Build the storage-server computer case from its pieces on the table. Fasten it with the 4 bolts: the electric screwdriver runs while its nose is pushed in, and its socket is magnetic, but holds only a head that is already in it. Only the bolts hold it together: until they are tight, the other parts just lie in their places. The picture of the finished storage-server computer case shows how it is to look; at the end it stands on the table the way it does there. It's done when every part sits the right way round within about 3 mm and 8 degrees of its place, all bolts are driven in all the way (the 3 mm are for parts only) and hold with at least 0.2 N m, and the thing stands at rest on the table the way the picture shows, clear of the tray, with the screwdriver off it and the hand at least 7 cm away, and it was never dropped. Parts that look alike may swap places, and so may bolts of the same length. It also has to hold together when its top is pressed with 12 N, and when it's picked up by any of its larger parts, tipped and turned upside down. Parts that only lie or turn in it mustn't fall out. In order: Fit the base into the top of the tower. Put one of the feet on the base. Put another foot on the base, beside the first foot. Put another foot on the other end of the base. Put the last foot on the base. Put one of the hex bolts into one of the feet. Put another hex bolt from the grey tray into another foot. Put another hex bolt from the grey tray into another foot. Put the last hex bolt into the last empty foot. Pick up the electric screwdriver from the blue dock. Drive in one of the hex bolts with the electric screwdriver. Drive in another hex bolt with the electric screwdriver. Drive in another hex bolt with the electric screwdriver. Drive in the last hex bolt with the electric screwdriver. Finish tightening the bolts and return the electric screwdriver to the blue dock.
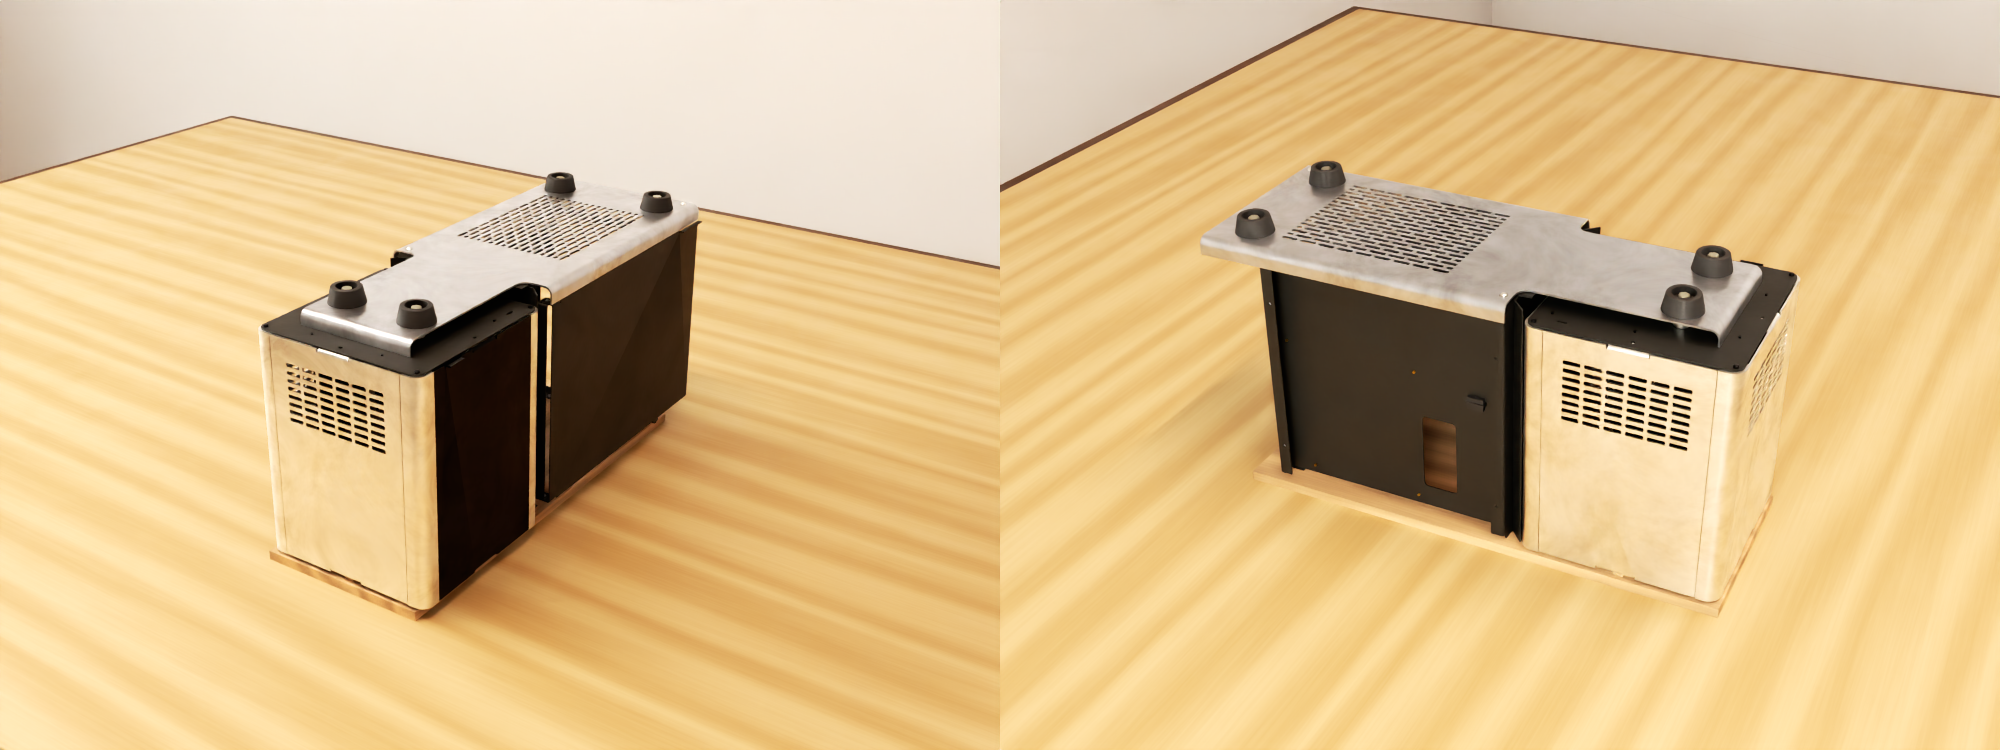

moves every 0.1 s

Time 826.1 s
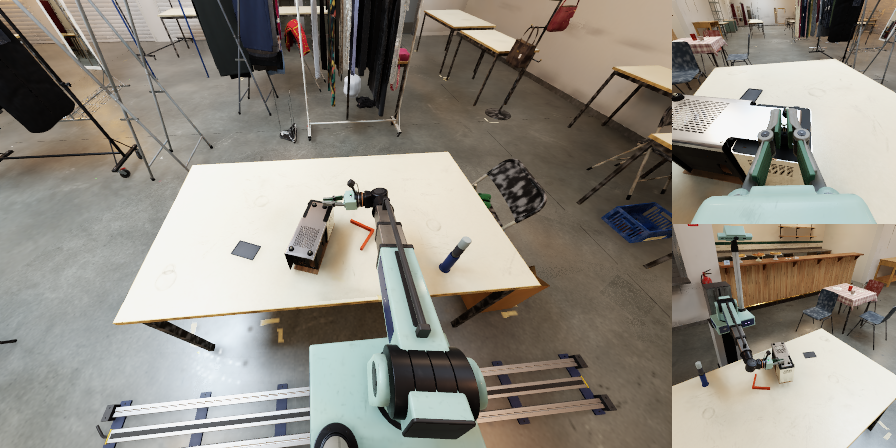C551 R492677425402518508507497600006e548661396

hold
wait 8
R500500500499500500500
R500500500499499500500
hold
hold
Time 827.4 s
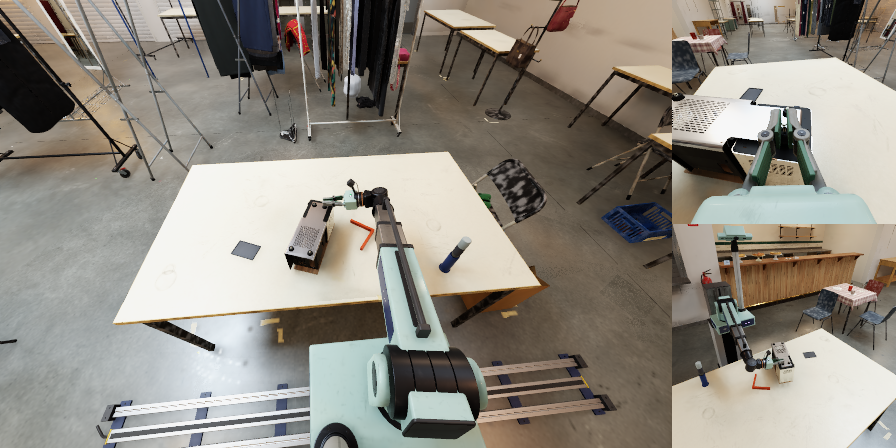C551 R492677425402519507507498600006e548660396

hold
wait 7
R500501500
R500504500
R500507500
R500509500
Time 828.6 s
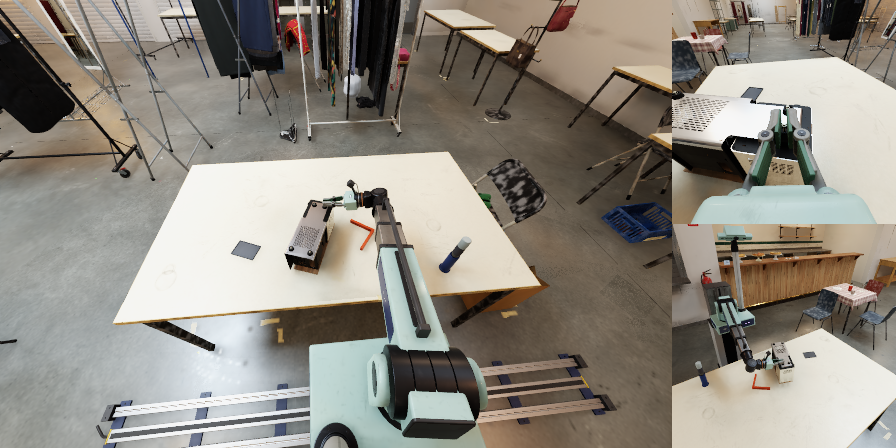C551 R492679425402519507507498600006e548661396

R500508500
R500506500
hold
hold
hold
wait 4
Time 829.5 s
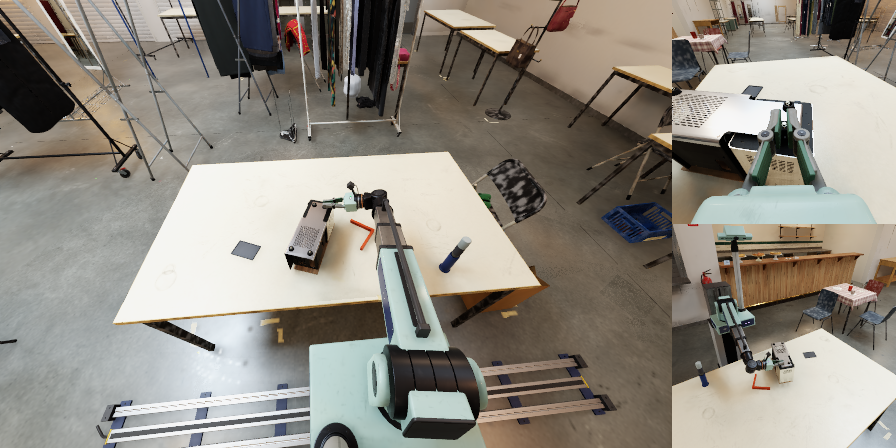C551 R492680425402519507507498600006e548663396

hold
hold
R500500500500500500507
hold
hold
hold
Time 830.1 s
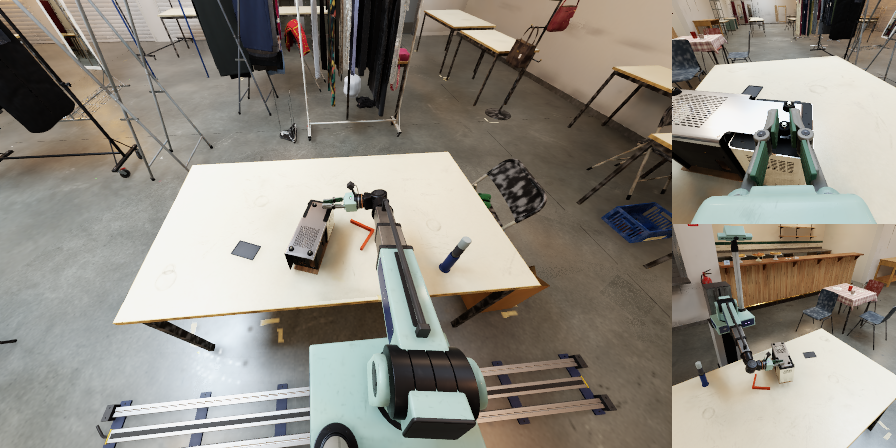C551 R492680425402519507507498600014e548663396

R500500500500500500522
R500499500
R501497500
R502494500
R503492500
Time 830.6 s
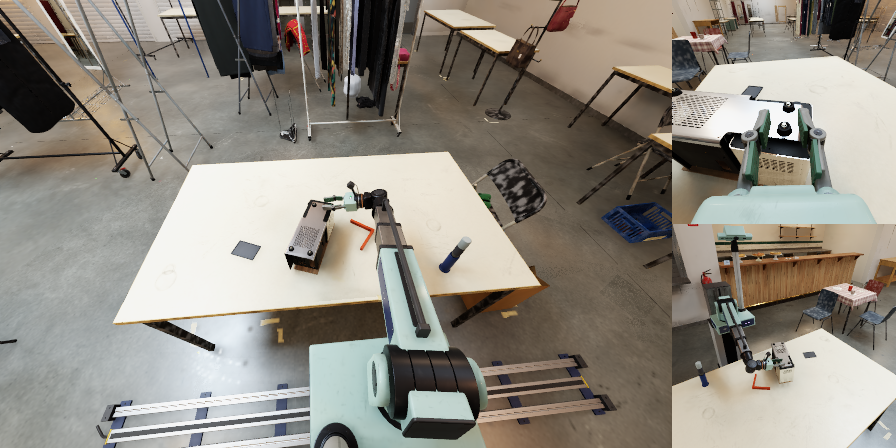C551 R492680425402519507507498600036e548662396

R503490500
R503491500
R502493500
R501496500
hold
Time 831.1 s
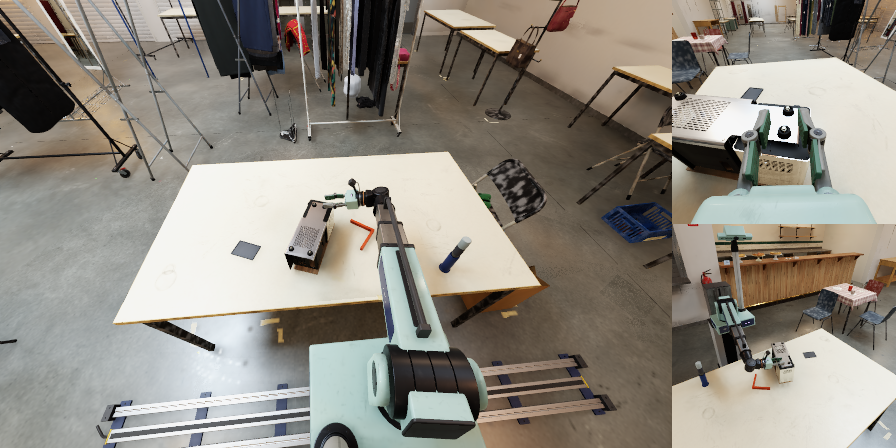C551 R493677425402519507507498600036e549659396

hold
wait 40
R501498500
R502495499500500500524
R507488497500501499500
R515481493500501498500
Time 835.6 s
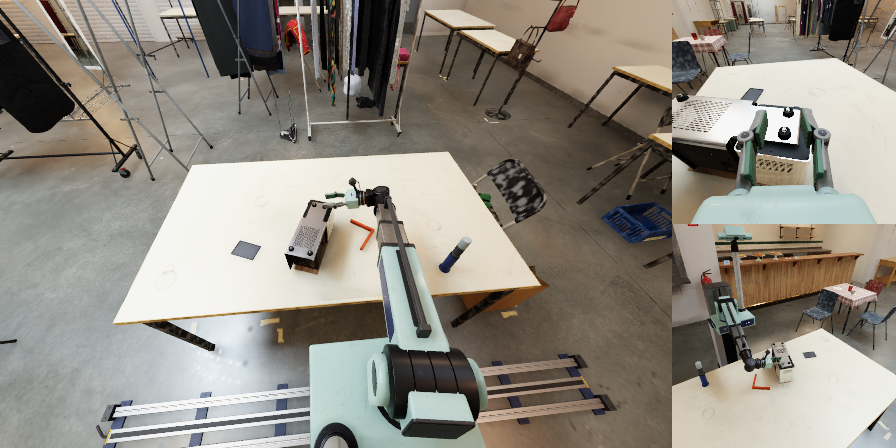C551 R494675424402519507507498600057e549658396

R527479488499503495500
R540482482499505492500
R549488478498507488500
R554491476498509485500
R556493475497510483500
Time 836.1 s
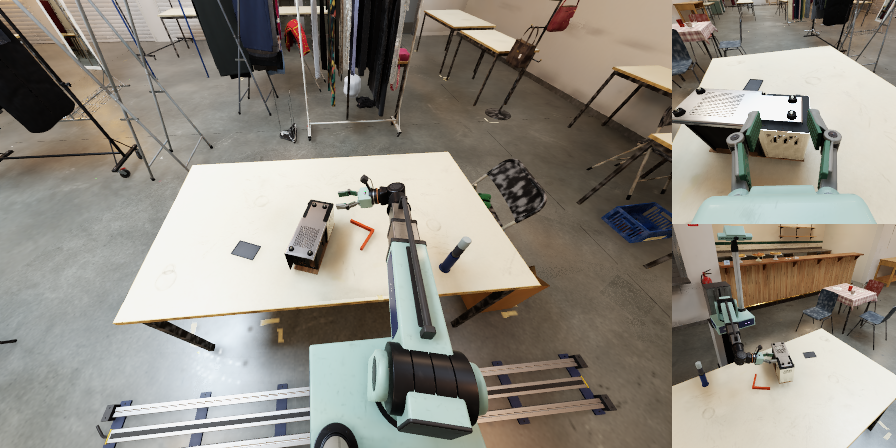C551 R509669418406531513514498599060e560647386

R557494474496510481500
R557494474495511481500
R558493475495511480500
R558493476494511480500
R559493476493511480500
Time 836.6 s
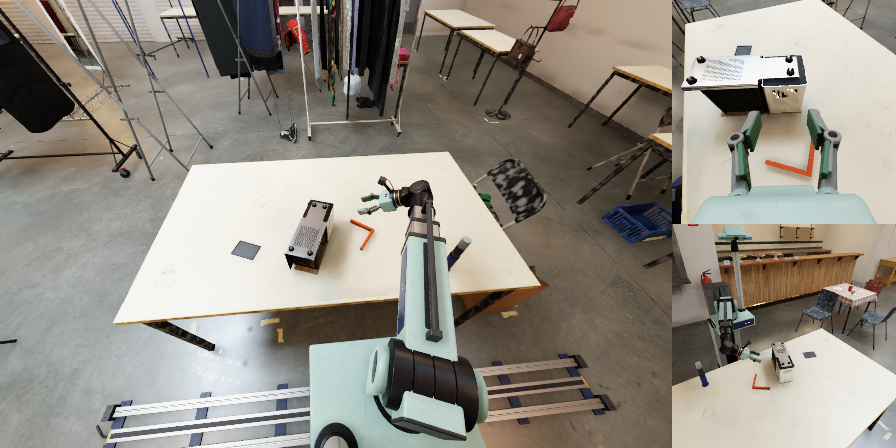C551 R530666409418552523526498596060e572633370

R559493476492511481500
R559494475492512481500
R560494474492512481500
R561494474491512480500
R562493473490511480500
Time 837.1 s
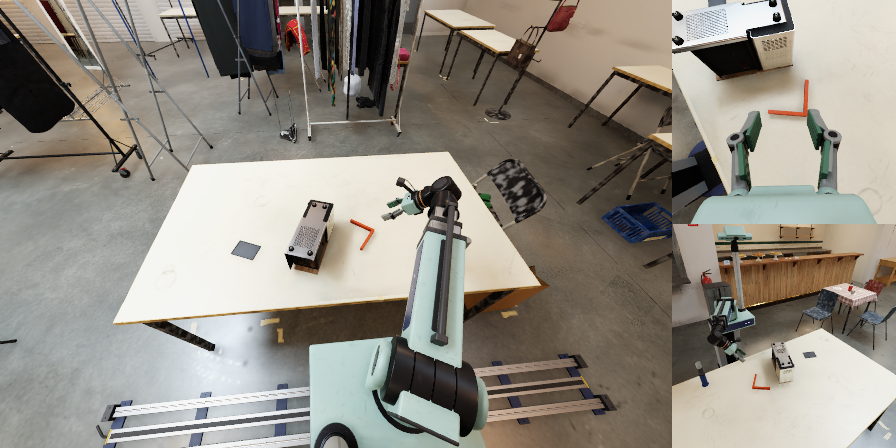C551 R556663398441575529542499591060e581621359

R562493473489511481500
R562492474488511481500
R562493474488512481500
R562494475487512482500
R562494476487512482500
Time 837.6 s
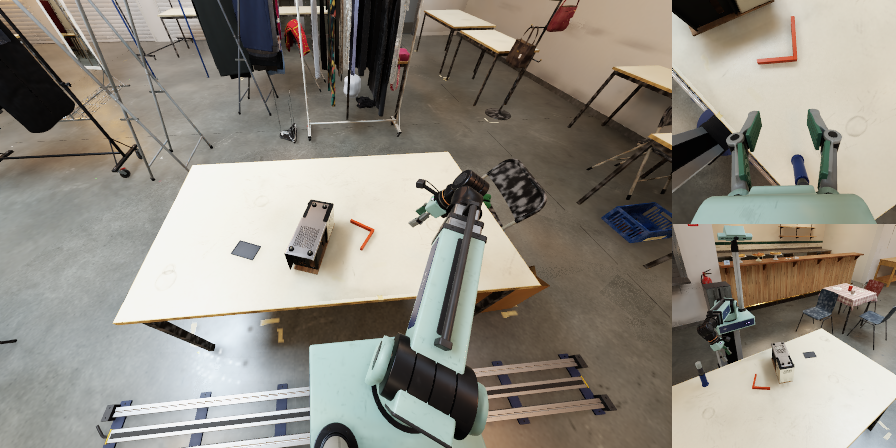C551 R578661389464590524555499584060e589611352

R563494476486512483500
R563494475486511483500
R563495474485511483500
R563496473485511484500
R561499475487509487500
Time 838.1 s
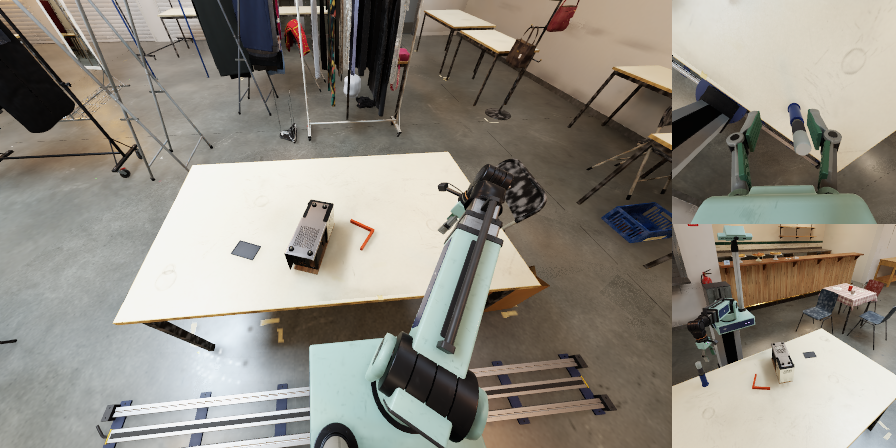C551 R606659378491599509568500573060e598606352

R556504477490507490500
R545510483493505493500
R531515488
R518515494
R509512497
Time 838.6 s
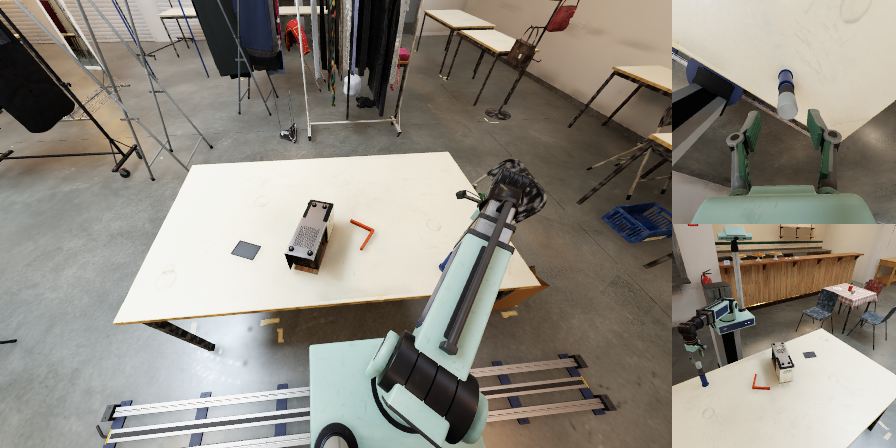C551 R622662371500600500573500568060e608608351

hold
hold
hold
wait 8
R500503500
R500508500
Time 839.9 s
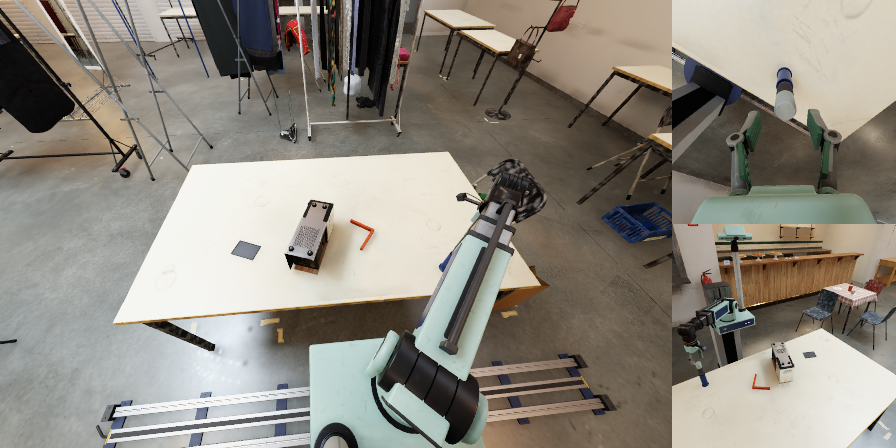C551 R623664371501600500573500568060e609610351

R501519500
R501529500
R501537500
R500541500
R500541500
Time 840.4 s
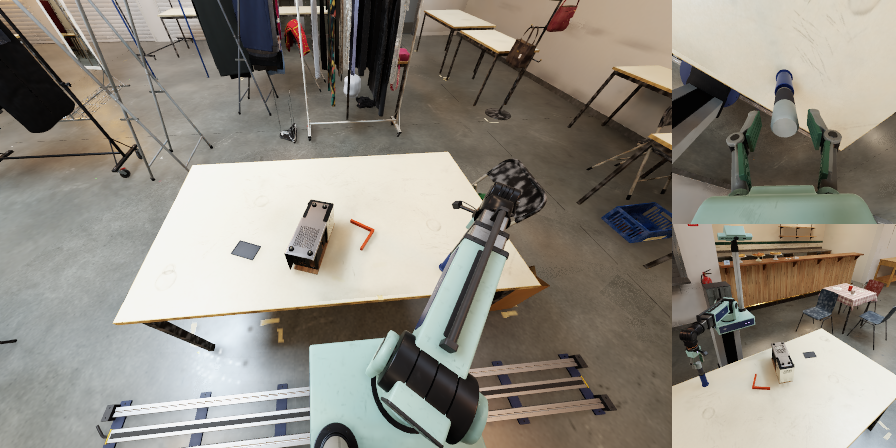C551 R624675371501600500573500568060e609619351

R500537500
R500528500
R501519500
hold
hold
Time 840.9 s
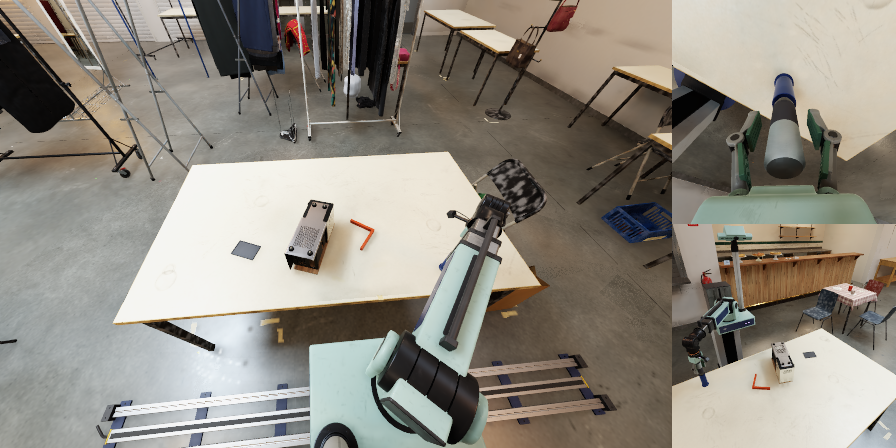C551 R624686371501600500573500568060e609628351

hold
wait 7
R500500500500500500460
R500500500500500500460
R500500500500500500460
hold
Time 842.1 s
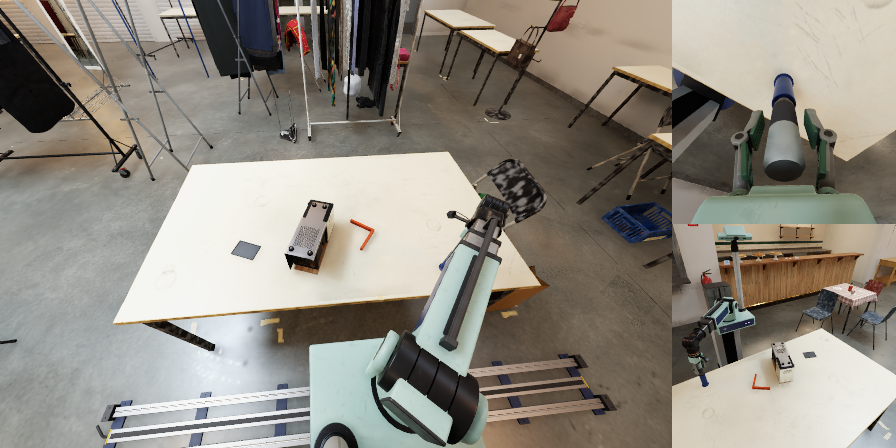C551 R624686371501600500573500568038e609628351

R500500501500500500461
R500501501
hold
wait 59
R500498500
R500490500
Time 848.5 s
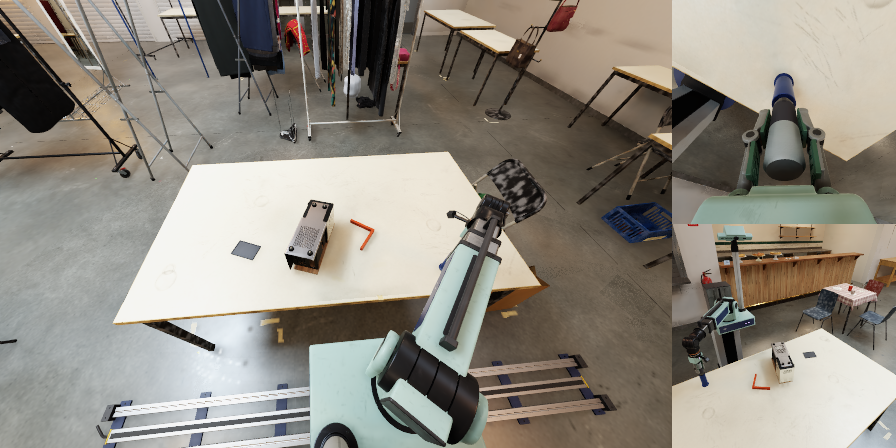C551 R624686371501600499573500568034e609628351

R500481500
R500473500e501473500
R500472500e500472501
R500479500
hold
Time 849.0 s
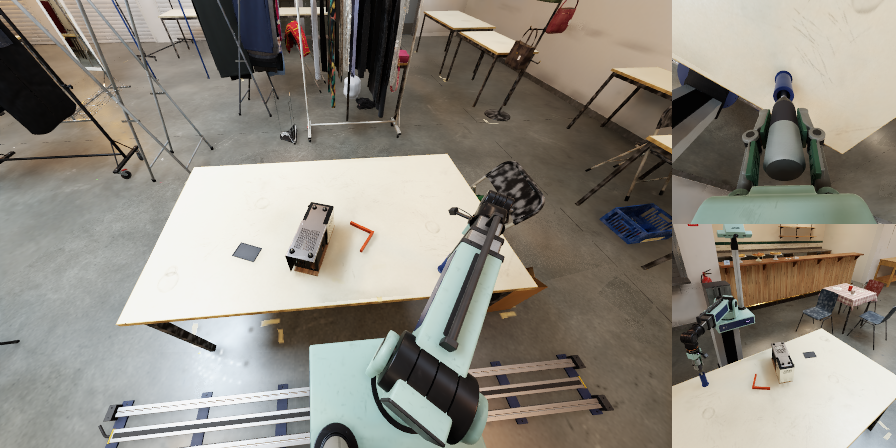C551 R618681366501600500574500568034e603623346

hold
hold
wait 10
R500498500
R499497500
R499492500
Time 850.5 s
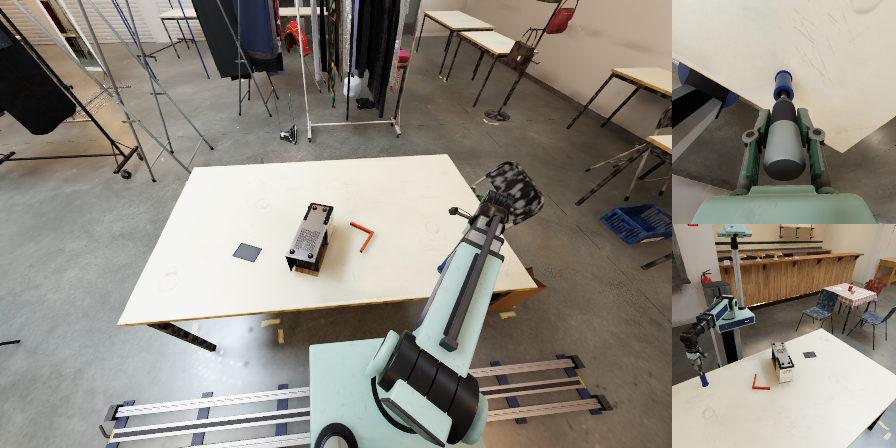C551 R622680371501600500573500568034e607622351

R499485500
R500475500
R500464500
R501458501
R500455500
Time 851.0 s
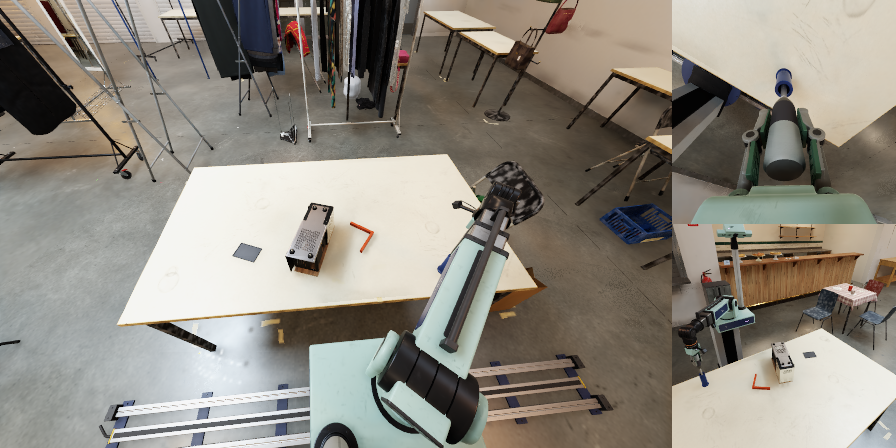C551 R622670371501600500573500568034e607614351

R496456502
R488458504
R476463510500498500500
R462472517500497500500
R450480522500495501500
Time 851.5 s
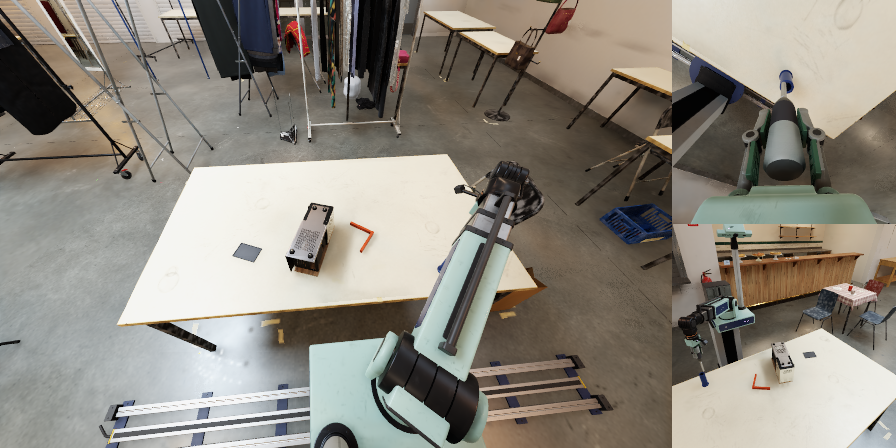C551 R618655373501600500573500569034e602602353

R442486524500494501500
R439488524500493501500
R438489523500493500500
R438490523500492500500
R437490522500492500500
